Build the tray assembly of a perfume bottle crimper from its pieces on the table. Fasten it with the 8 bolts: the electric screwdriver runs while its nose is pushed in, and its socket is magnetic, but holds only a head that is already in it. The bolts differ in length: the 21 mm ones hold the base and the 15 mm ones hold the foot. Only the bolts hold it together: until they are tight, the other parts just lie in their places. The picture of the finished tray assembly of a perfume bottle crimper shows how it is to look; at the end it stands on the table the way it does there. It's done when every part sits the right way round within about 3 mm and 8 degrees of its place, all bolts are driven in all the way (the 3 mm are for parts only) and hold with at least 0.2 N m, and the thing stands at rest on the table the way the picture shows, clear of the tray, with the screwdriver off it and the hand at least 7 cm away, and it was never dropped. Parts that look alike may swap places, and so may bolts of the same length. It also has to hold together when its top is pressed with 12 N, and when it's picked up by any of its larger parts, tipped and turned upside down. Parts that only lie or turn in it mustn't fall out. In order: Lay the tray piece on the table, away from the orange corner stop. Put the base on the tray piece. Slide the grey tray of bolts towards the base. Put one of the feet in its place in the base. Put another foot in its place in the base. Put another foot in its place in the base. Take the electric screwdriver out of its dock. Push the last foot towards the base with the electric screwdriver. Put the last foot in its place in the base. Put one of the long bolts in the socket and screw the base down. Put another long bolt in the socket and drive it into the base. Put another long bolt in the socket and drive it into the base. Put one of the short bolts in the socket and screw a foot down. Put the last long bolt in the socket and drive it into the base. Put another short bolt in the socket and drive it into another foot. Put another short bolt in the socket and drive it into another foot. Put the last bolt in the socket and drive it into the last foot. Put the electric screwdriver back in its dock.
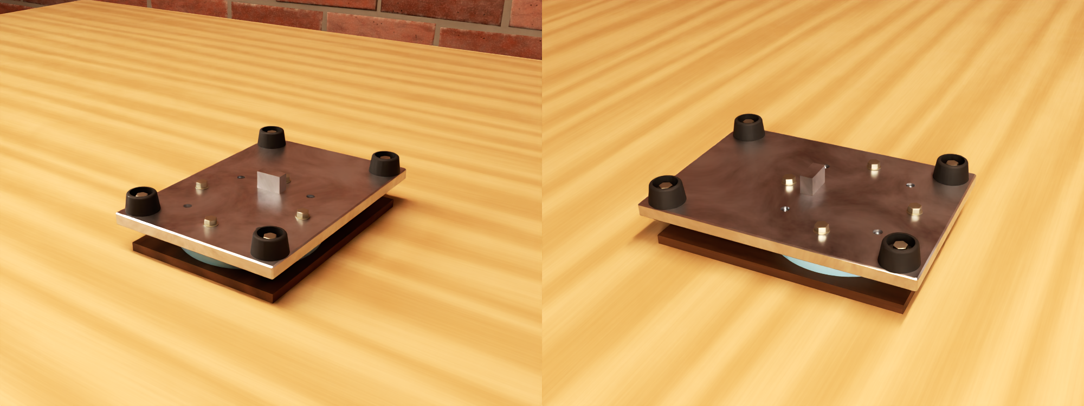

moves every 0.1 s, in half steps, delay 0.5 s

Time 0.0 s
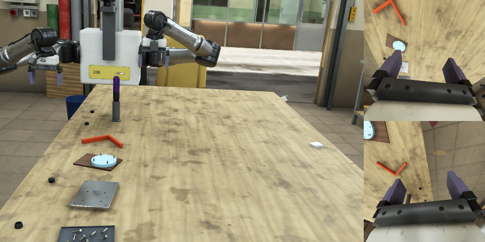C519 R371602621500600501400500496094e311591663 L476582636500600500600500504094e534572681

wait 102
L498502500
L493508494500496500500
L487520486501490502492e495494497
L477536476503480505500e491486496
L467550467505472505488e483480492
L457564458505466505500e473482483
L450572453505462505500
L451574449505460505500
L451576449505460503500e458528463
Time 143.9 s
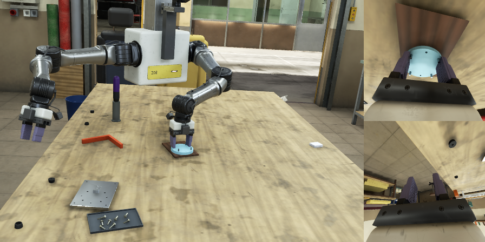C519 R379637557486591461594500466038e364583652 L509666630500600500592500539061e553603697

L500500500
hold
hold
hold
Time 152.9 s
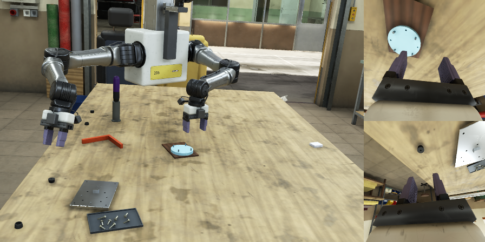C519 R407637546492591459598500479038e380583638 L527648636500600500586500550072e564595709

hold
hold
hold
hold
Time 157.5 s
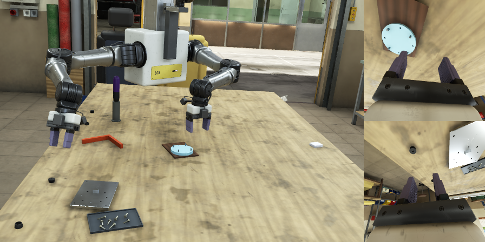C519 R407637546492591459598500479038e380583638 L526648636500600500586500551072e564595709

R577522449484490504500
R586532451483488502500
R590542461485486501500
R585548472487488501500
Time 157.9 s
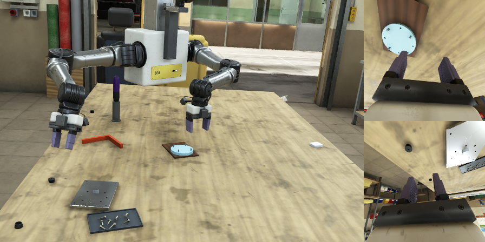C519 R412638542491589455598500482038e384583635 L526648636500600500586500551072e564595709

R577548480490488500500
R559544486492490498500e549514483
R531536493
R509524498
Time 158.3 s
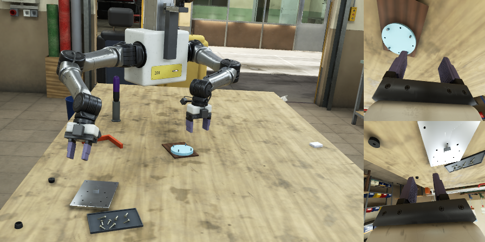C519 R429644532494583445599501490038e398585627 L526648636500600500586500551072e564595709

hold
R498502500
hold
hold
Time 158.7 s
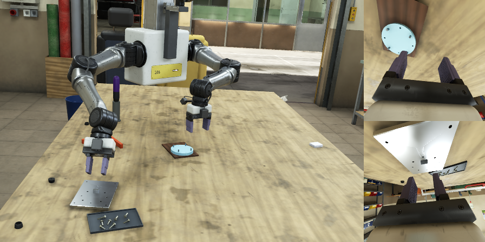C519 R442653529498580440600500496038e409588624 L526648636500600500586500551072e564594709

hold
hold
hold
hold
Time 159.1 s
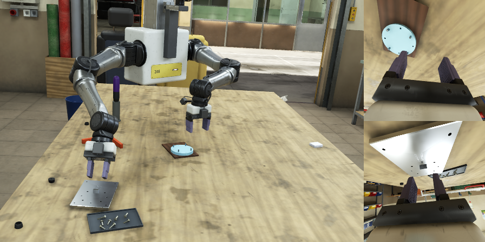C519 R441655529498580440600500496038e409589624 L526648636500600500586500551072e564594709

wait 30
R500502498500500500496
R500510494
R499520485500500500489
R500532475
R500536473500498500500
R501528480
R499516487
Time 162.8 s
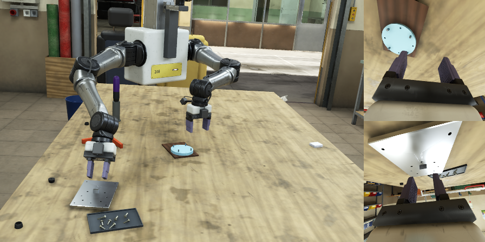C519 R441655528498580440600500496036e410590623 L526648636500600500586500551072e564594709

R500506494
R499502498
hold
R500500500500500500473
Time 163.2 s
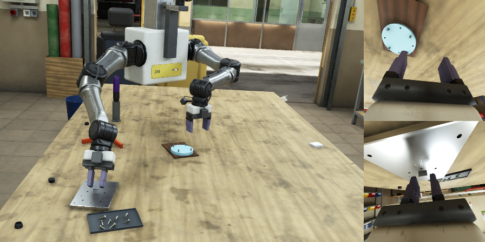C519 R441662523498580441600500497027e419596622 L526648636500600500586500551072e564594709

hold
R500500500
hold
hold
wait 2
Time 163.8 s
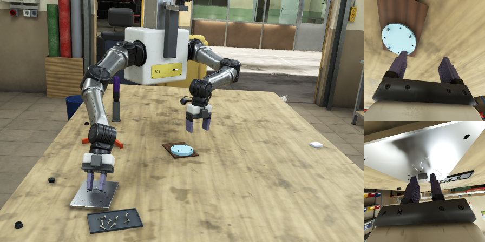C519 R441663522498580440600500497027e421597622 L526648636500600500586500551072e564594709

hold
hold
hold
hold
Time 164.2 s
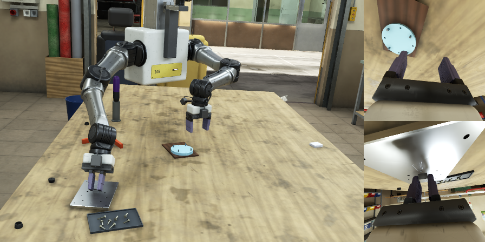C519 R441663522498580440600500497018e421597622 L526648636500600500586500551072e564594709

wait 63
R500492500 L505492503
R500478500 L513484507
R500452500 L526466511
R503428503 L537448515
R514428526503498503500 L549432520
R530444555507494504500 L553428526
R540468580511490507500 L553430526
R543484591511488507500 L548440524e537462526
R547490592513488507500e464478514 L533454516
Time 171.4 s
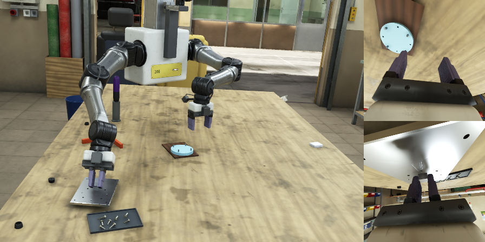C519 R441657523498580441600500497018e416592622 L530643639500600500586500551072e570590711

R550492591513488507500 L520472509
R549496593513488507500 L509490504
R549494595513490507500
R547492592511490505500
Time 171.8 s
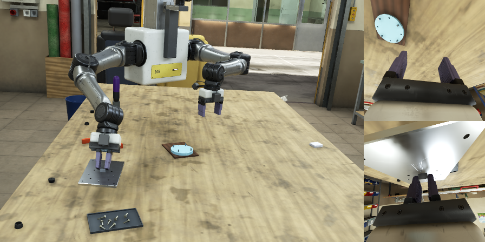C519 R448647536498584445600504502018e404583625 L541629644500600500586500551072e579583717

R550492589509488504500
R550494589507490504500e502490499
R552496591507490504500
R551498593504490501500
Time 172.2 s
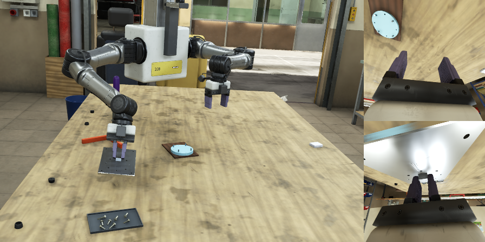C519 R458646555497588452599509511018e399581627 L545623646500600500586500551072e582580719

R552500591502490499500
R550500591501490496500e514498493
R550500591497492495500
R550500591495492495500
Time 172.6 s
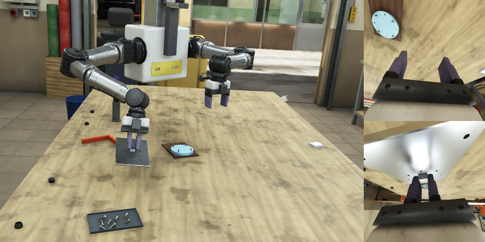C519 R468645574497590458598511519018e399580627 L545623646500600500586500551072e581579719

R552502591493492494500e532500487
R552504589492492492500
R552504589492492490500
R550506589492492490500e553508484
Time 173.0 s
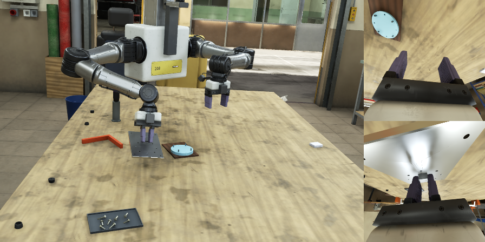C519 R479645593502591458596510526018e401580626 L545624646500600500586500551072e581580719

R550504589490492489500
R548502588490492491500e574512483
R548504588490494491500 Le500494500
R542514572492494492500
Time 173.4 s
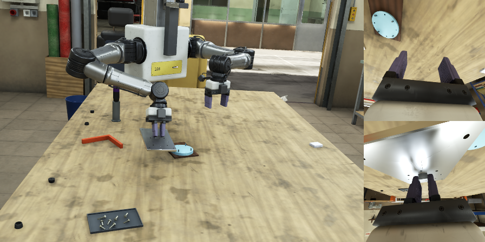C519 R489646613509588453595507530018e409582623 L545623646500600500586500551072e581580719

R534524556496496493500
R518532529499498498500
R505526512
R500514500
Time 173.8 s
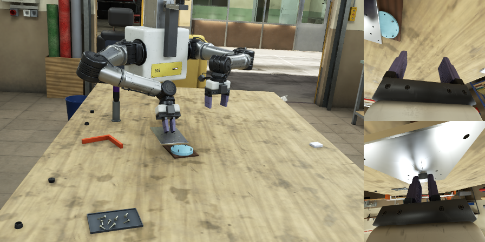C519 R500648632518583447594502535018e424584620 L545624646500600500586500551072e581581719

hold
hold
hold
hold
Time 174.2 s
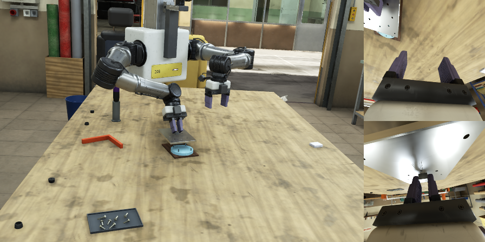C519 R506653642522581445593500537018e433589620 L545623646500600500586500551072e581580719

hold
hold
R500498500
hold
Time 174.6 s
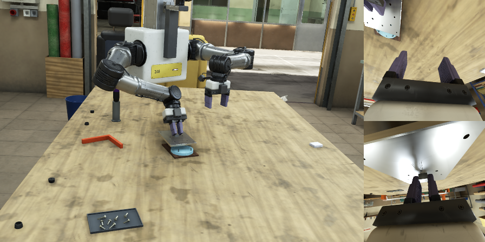C519 R506655642522581445593500537018e433590620 L545623646500600500586500551072e581580719

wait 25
R501498496
R505498489498500500500
R508496477
R514496462
R517498455e494488500
R516502459
R512504470 L500500498
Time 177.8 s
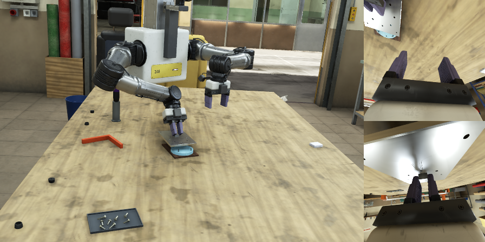C519 R506655641522581445593500537018e433590620 L545623646500600500586500551072e581580719

R506508485
R501504494
R500502498
hold
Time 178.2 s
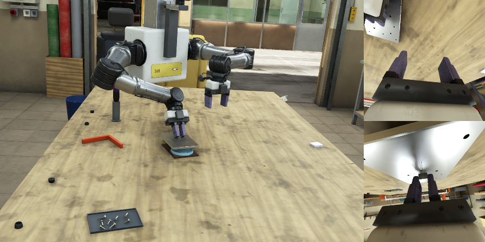C519 R509655632522580445593500537018e432588620 L545623646500600500586500551072e581579719

R500498500
hold
hold
hold
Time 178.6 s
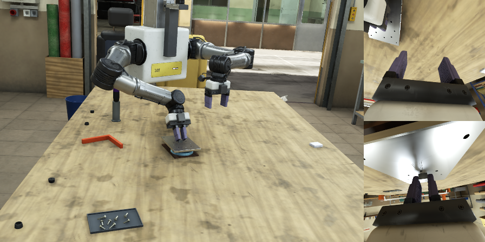C519 R510657630522580445593500537018e432589620 L545623646500600500586500551072e581579719

hold
hold
R500500500
R500502500
R500504500
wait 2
R502504500
hold
